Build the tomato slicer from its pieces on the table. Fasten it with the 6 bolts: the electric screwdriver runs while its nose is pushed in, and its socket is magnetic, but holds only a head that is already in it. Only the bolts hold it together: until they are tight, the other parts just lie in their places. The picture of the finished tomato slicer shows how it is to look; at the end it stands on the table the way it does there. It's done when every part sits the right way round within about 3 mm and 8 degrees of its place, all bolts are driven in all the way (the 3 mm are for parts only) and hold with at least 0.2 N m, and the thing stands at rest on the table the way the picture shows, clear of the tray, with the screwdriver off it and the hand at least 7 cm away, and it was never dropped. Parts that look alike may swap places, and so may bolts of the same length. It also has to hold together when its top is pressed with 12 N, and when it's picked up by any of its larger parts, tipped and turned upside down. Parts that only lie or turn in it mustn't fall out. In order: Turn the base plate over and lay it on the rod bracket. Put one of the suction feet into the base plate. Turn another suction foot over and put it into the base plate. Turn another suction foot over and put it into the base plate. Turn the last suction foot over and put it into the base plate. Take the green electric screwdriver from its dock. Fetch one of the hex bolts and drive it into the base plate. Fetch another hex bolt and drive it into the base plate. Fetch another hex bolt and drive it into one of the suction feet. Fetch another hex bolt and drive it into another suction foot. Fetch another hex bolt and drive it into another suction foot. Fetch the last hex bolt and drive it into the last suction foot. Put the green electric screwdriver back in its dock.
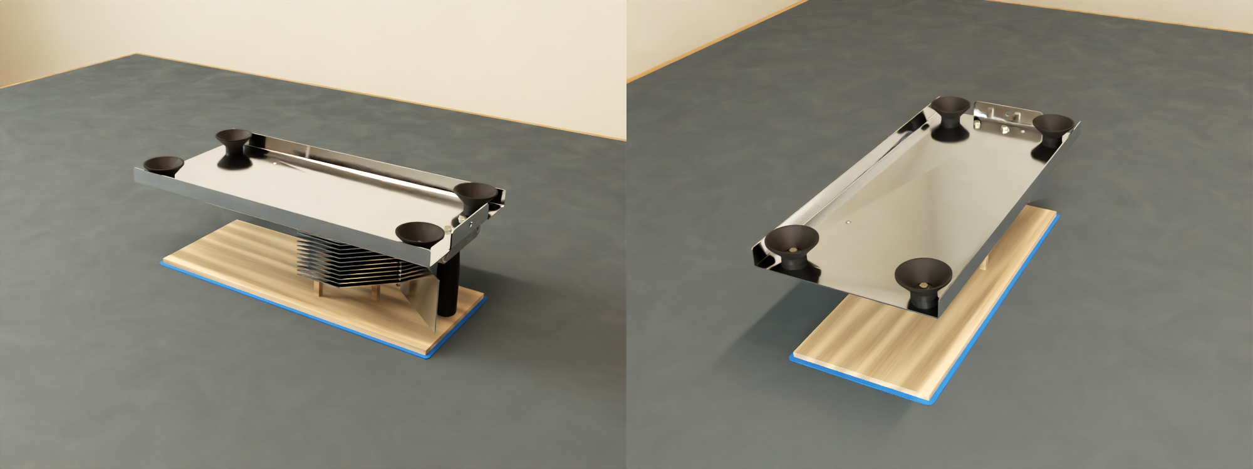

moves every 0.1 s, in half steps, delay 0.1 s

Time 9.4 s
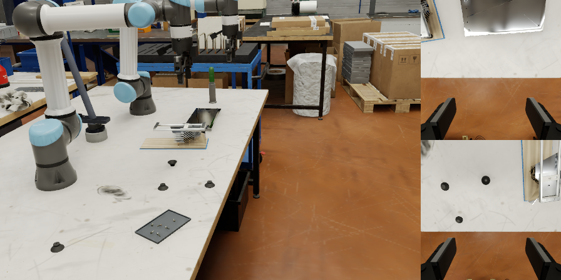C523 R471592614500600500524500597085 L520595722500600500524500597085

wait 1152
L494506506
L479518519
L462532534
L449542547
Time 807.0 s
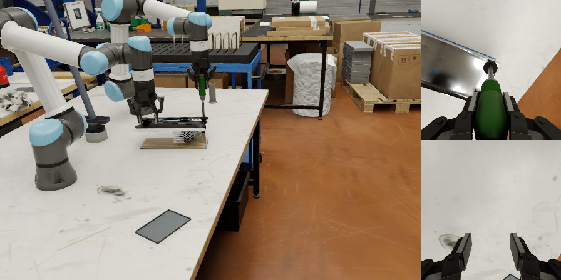C523 R435626605500600500600500502050 L485615678501600498596500528030

hold
hold
hold
L500510500
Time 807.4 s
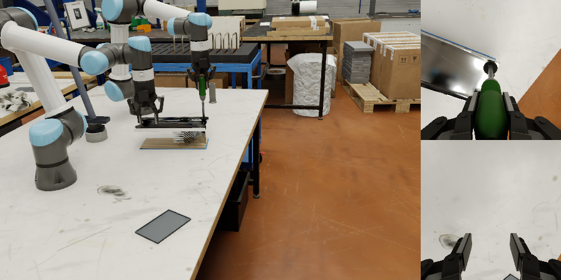C523 R435626605500600500600500502050 L485615678501600498596500528030

hold
hold
hold
hold
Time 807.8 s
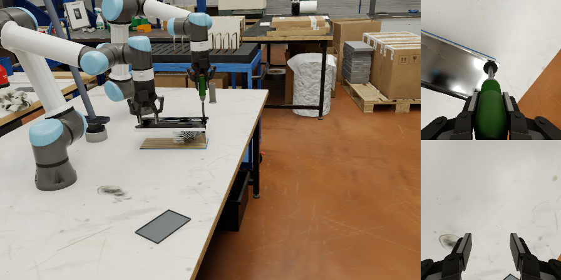C523 R435626605500600500600500502050 L485615678501600499596500528030

hold
hold
hold
hold
L500510500
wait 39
L498500501
L498480501
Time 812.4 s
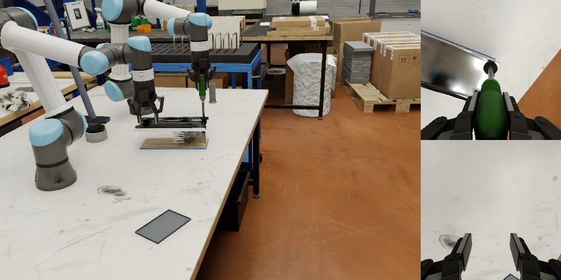C523 R435626605500600500600500502050 L485615678501600499596500528030

L500460500
L500444500
L501444518
L503458551
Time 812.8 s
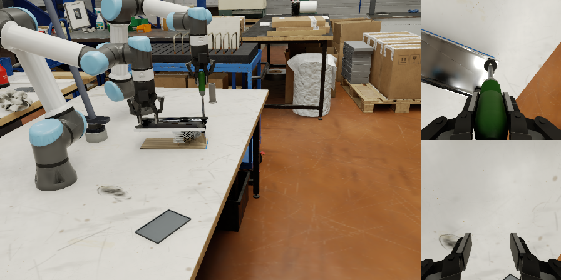C523 R435626605500600500600500502050 L485606679501600498596499527030

L508474581
L508488596
L507496600
L508498600
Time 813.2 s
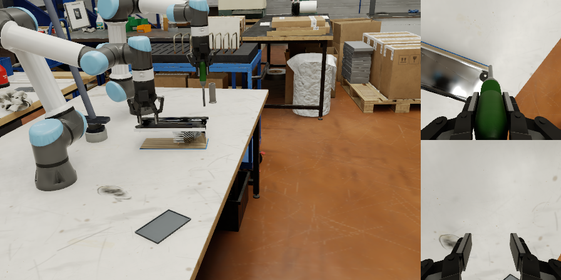C523 R435626605500600500600500502050 L486602696501600498596500527030

L508498602
L506498601
L504498601
L505496599
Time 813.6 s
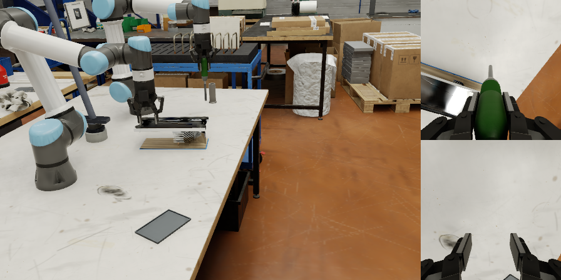C523 R435626605500600500600500502050 L488602719501600498596500527030

L508496600
L508498602
L508498602
L508500602
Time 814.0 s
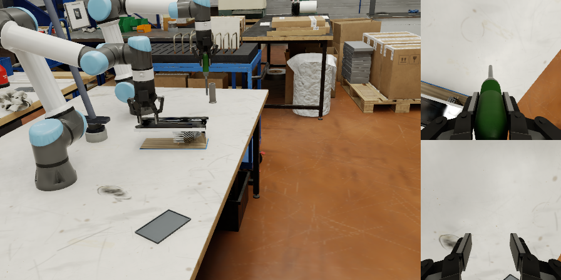C523 R435626605500600500600500502050 L489602741501600498596500527030

L507500600
L506498603
L507496600
L508498602
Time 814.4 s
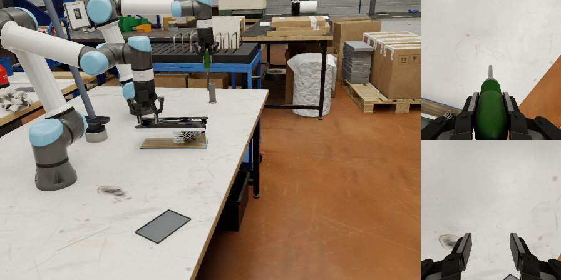C523 R435626605500600500600500502050 L491602763501600498596499527030

L510498601
L509496604
L509496604
L510498601
